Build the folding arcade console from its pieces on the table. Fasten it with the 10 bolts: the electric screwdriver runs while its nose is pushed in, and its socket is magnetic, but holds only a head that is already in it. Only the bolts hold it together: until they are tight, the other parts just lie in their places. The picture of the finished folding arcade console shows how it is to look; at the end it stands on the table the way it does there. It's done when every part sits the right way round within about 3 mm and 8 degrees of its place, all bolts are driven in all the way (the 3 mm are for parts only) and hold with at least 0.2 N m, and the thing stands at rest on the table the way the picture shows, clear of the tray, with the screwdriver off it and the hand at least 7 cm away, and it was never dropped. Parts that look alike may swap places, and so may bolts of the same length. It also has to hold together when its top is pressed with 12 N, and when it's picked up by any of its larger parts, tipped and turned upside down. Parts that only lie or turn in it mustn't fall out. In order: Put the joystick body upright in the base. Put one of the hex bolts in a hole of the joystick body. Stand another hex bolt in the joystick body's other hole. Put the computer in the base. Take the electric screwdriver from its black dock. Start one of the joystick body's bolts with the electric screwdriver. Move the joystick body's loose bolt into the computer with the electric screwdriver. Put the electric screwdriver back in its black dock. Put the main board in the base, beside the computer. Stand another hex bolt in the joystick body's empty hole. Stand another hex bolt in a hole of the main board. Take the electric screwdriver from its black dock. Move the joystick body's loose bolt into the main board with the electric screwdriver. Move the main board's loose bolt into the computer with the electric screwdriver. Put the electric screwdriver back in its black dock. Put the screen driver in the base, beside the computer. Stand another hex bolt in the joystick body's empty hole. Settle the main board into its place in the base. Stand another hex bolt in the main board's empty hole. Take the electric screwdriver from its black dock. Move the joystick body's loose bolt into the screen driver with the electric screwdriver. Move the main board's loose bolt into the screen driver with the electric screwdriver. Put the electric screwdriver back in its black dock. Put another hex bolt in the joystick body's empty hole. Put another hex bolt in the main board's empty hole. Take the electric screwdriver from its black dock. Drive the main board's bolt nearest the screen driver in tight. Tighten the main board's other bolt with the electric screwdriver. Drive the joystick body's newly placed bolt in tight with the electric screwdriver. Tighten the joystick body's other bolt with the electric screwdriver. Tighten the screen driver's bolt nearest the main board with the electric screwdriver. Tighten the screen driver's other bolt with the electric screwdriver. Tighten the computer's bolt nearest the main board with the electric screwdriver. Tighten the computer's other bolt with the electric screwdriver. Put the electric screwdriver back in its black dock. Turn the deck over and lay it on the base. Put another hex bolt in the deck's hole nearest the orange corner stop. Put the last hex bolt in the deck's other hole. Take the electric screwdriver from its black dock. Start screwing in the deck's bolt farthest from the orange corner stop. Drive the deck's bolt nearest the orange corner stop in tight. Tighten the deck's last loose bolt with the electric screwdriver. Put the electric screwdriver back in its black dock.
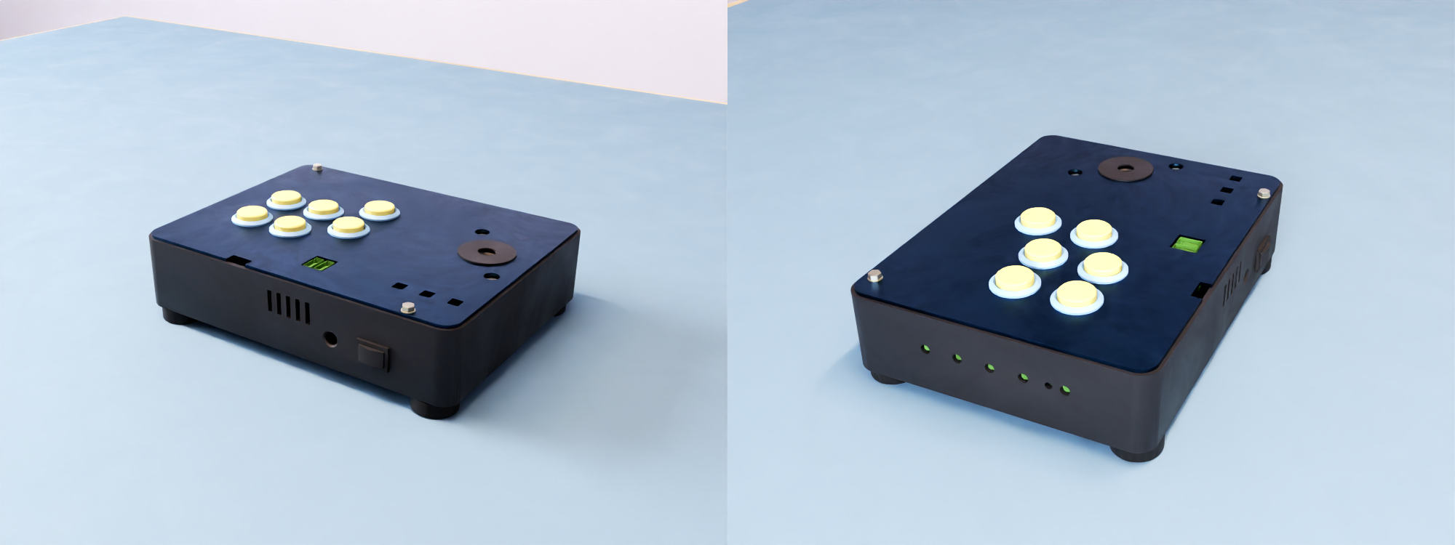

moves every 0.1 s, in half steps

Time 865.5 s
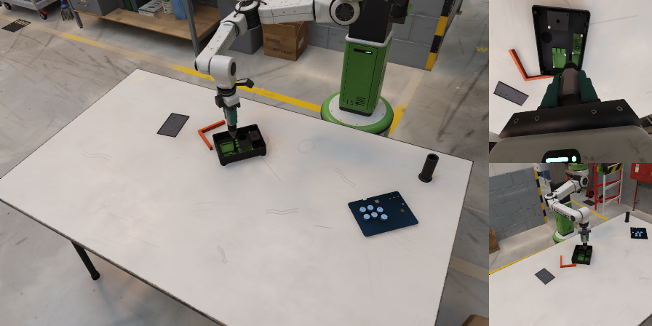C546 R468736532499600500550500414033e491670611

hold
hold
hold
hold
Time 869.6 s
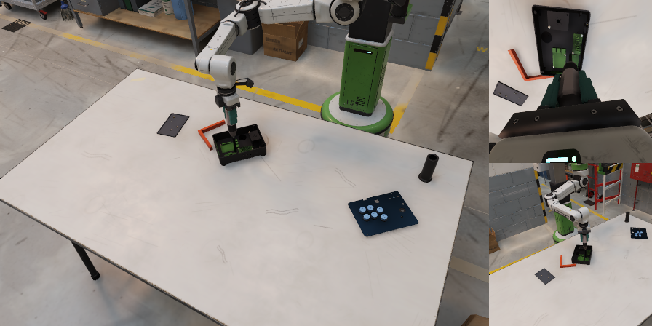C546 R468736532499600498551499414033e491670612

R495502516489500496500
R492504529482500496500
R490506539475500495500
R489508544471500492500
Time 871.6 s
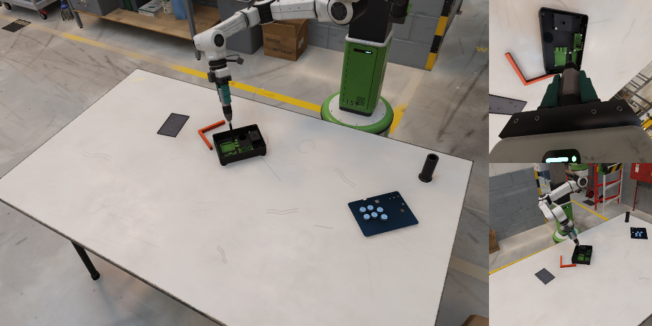C546 R463728552509592463548463421033e507682640

R514458466521500505500
R516466456522500507500
R516474452523500506500
R518478446526500507500
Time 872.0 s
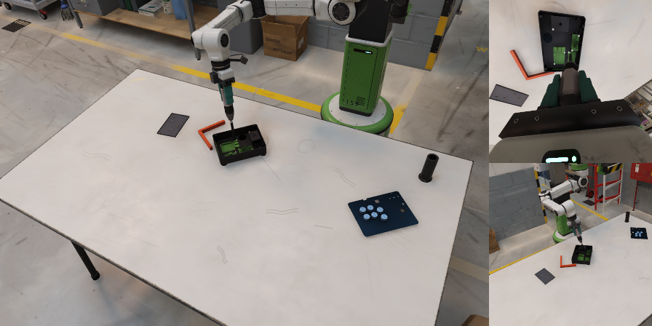C546 R466722542505598479550480416033e499670631

R518480446523500506500
R517482453521500505500
R514488461518500504500
R511492470513498504500
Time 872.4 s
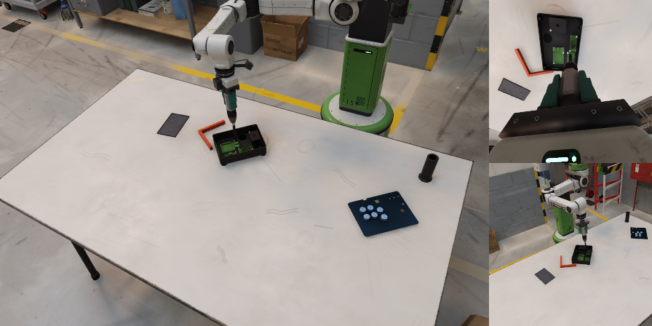C546 R470719532501600495550495414033e492661616

R509496478509500504500
R505500484508500503500
R504502489
hold
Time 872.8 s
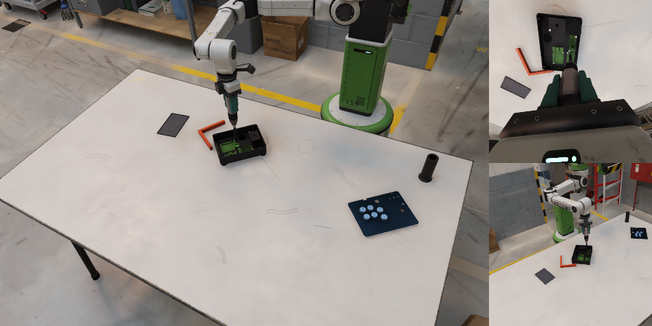C546 R471720529500600499551500414033e490659610

R500498500500500500500
R500498500
hold
hold
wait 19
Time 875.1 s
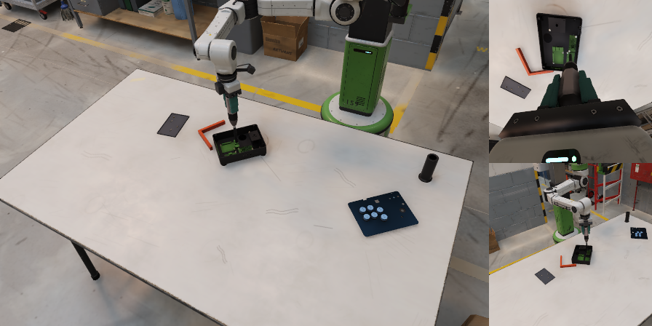C546 R471720529500600499551500414033e490659610

R500498500500506500500
R500498500500516500500
R501500502500526500500
R501500502500534500500
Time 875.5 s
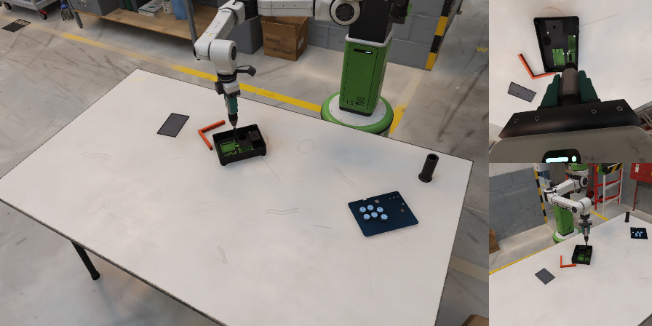C546 R471720529500600500538500408033e490659610

R501502502500538500500
R501502502500540500500
R501502502500540500500e501510502
R501502502500540500500
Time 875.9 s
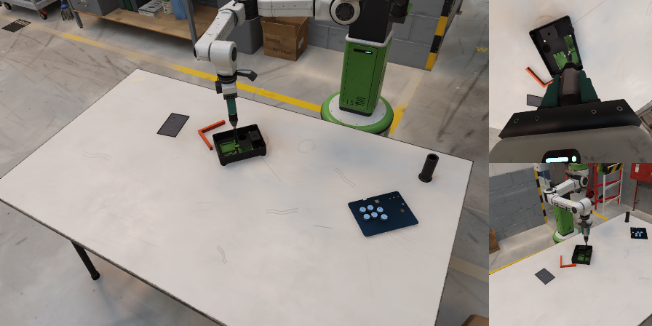C546 R471721530500600500509500400033e490660610

R503502501500542500500
R503502501500542500500
R500502500500542500500
R500502500500540500500
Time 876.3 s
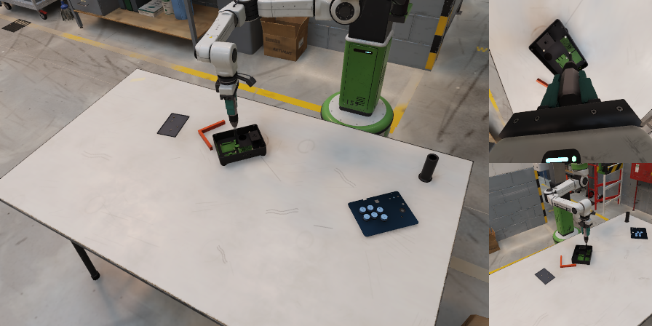C546 R471722530500600500478500402033e490661610

R500502500500540500500
R500500500500540500500
R500502500500542500500
R503502501498542501500
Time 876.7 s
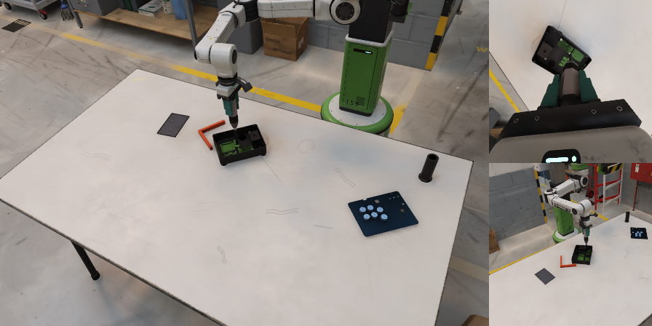C546 R471723530500600500449500414033e490662610

R503502501498540501500
R501500502500540500500
R500500500500542500500
R503502501500542500500
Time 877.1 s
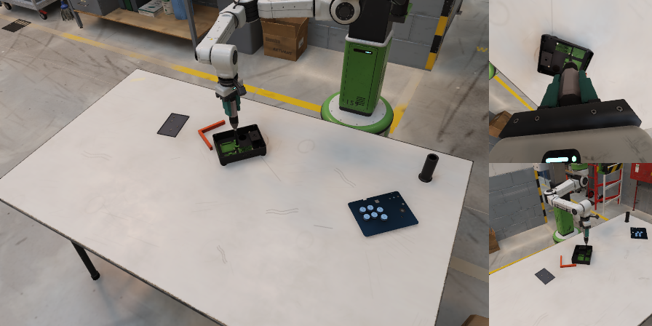C546 R471724530499600500425499433033e490662610

R503502501500540500500
R501502502500540500500
R501502502500542500500
R501502502500542500500
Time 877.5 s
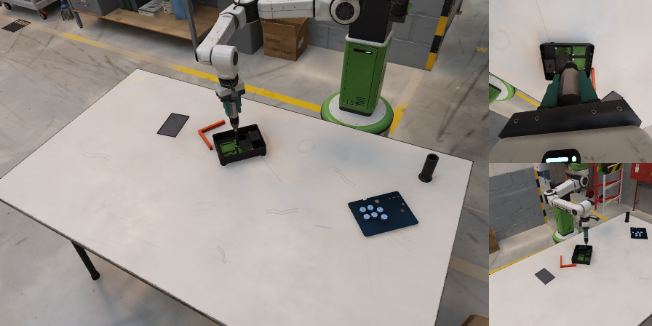C546 R472725530499600500409500459033e490663610

R500502500500540500500
R500504500500536500500
R503508501500526500500
R501510502500516500500
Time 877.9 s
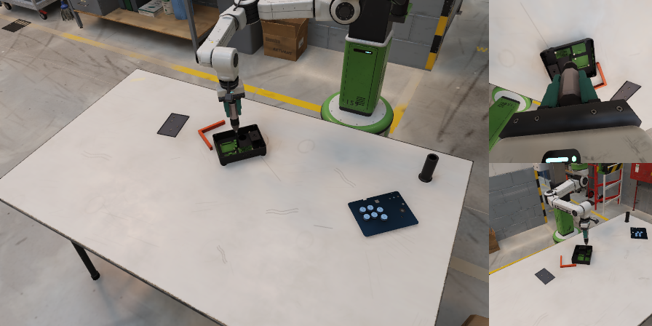C546 R472727530500600500402500482033e490664610

R501508502
R500504500
R502502499
hold
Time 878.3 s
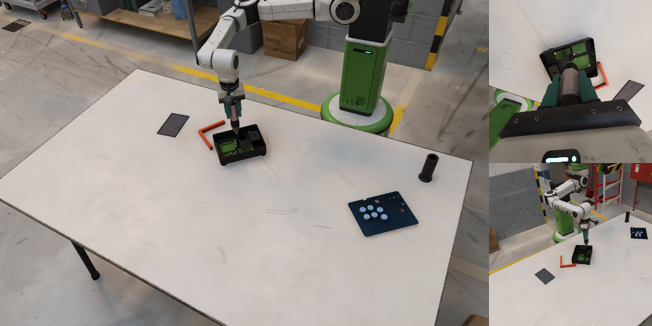C546 R472729530500600500401500483033e490665610

R501498502
R501498502
R500500500
hold
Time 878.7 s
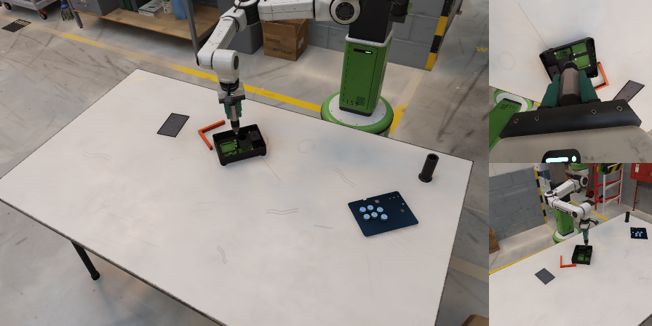C546 R472729530500600500401500483033e490666611

R500500500
hold
R502498499500490500500
R502496499500472500500e500506500
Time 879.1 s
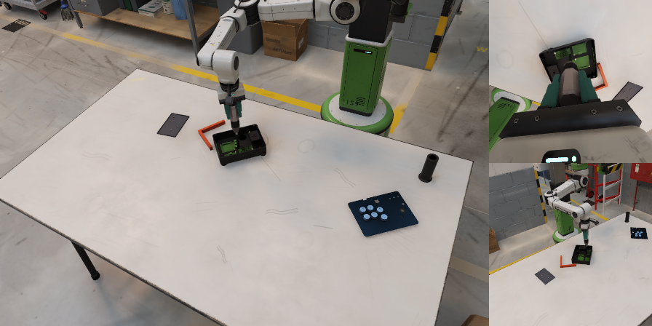C546 R472730530500600500403500478033e490666610

R500496500500458500500
R501498502500456500500
R500496500500456500500
R500498500500456500500
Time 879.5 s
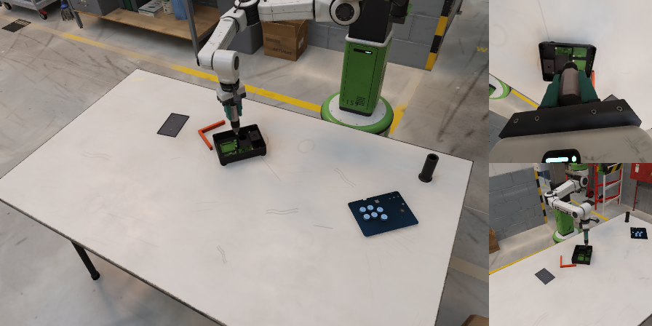C546 R472730530499600500415500447033e490666610

R500498500500456500500
R501498502500456500500
R501498502500456500500
R501498502500456500500
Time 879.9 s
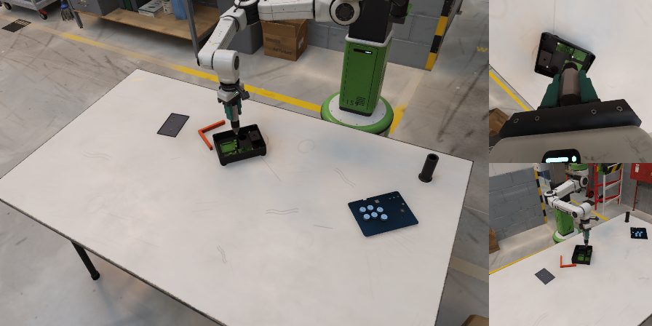C546 R472730530499600500437499422033e490665611

R501498502500456500500
R501498502500456500500
R500498500500456500500
R500498500502456499500
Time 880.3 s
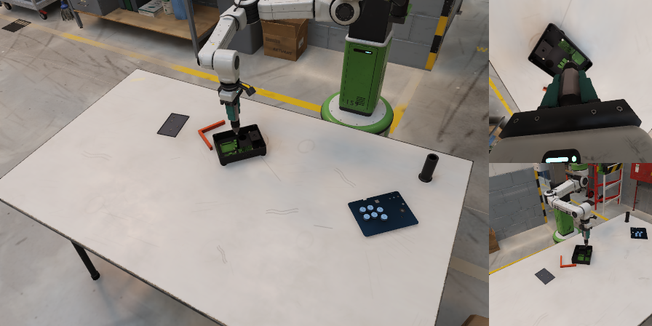C546 R472730530499600500466499406033e490664611

R500498500502456499500
R501498502500456500500
R501496502500456500500
R500498500500456500500
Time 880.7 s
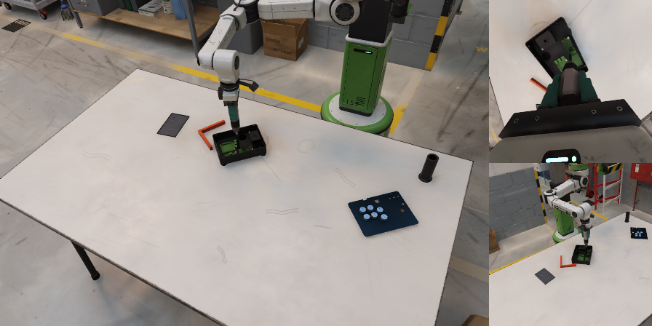C546 R472730531499600500498500400033e490664611

R500498500500456500500
R500498500500456500500e501506502
R500498500500456500500
R500498500500456500500
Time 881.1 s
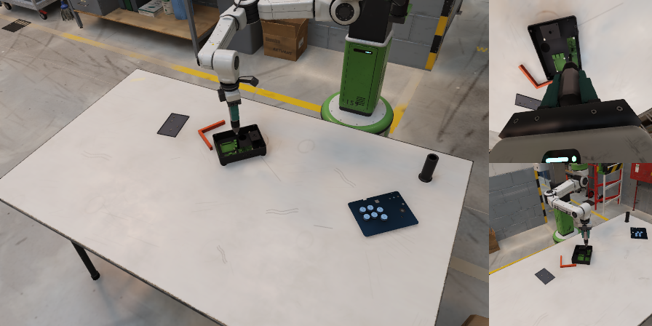C546 R472730531499600500531500405033e490664611

R501496502500456500500
R501496502500456500500
R500496500500456500500
R500498500500456500500
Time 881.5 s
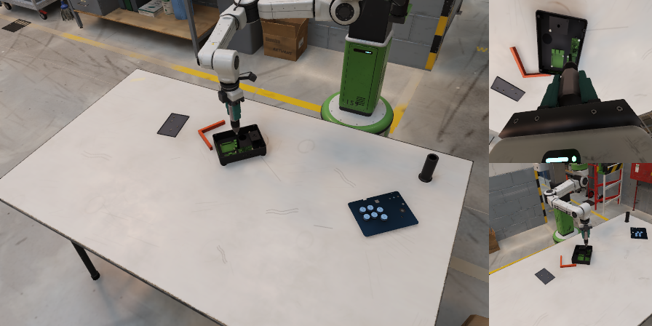C546 R472730531500600499560500420033e490663611

R500498500500456500500
R500498500500456500500
R500498500500468500500
hold
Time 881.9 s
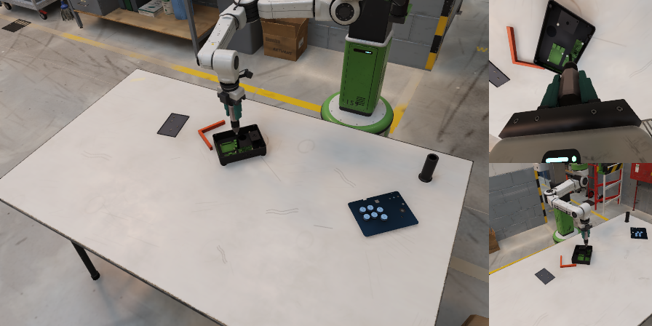C546 R472730531500600499579500439033e490663611

hold
hold
hold
hold
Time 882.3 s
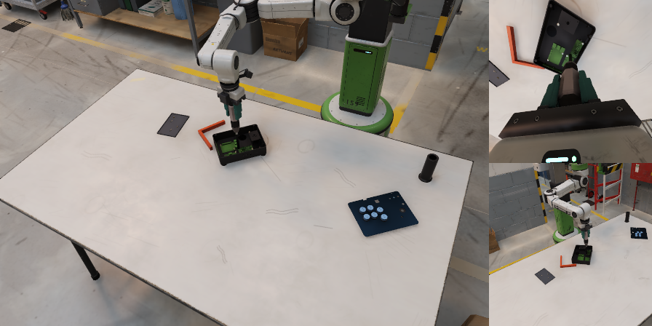C546 R472730531500600499579500439033e490663611

hold
hold
hold
hold
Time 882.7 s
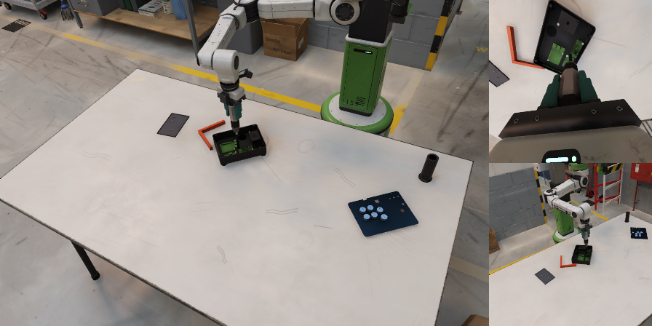C546 R472730531500600499579500439033e490663611

hold
hold
hold
hold
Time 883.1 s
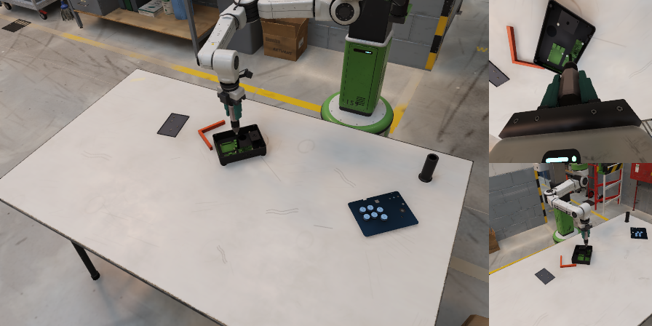C546 R472730531500600499579500439033e490663611

hold
hold
hold
R500496500
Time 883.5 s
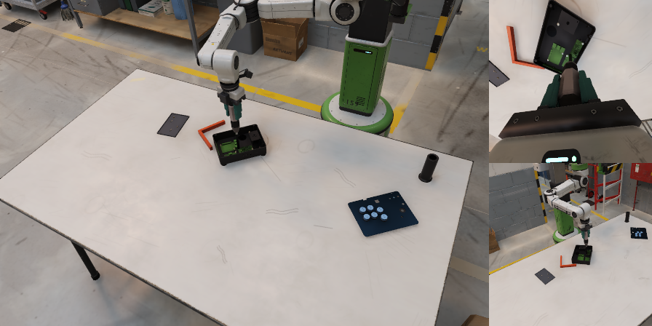C546 R472730531500600499579500439033e490663611

hold
R500494500
R501492502500498500500
hold
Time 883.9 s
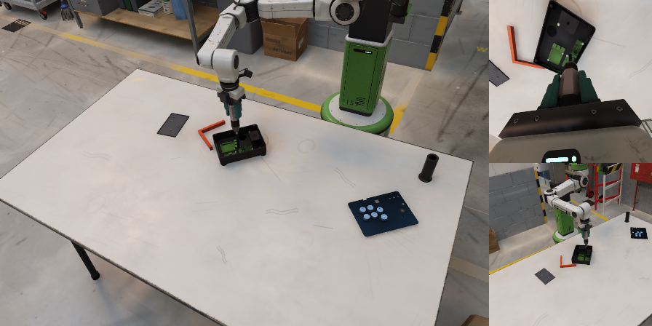C546 R472729531500600499580500439033e490663611

hold
R500496500
hold
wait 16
R500496500
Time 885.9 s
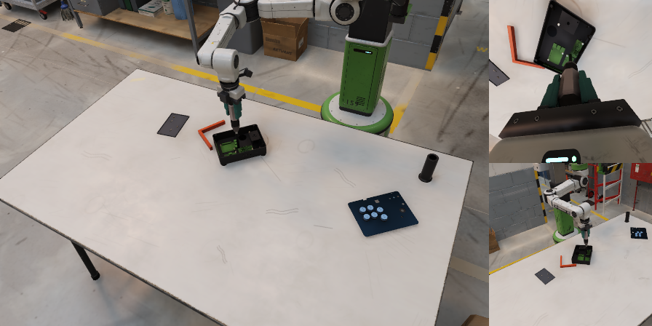C546 R472729531500600499580500439033e490662611

R500492500
R500490500
R500486500
R500478500500502500500
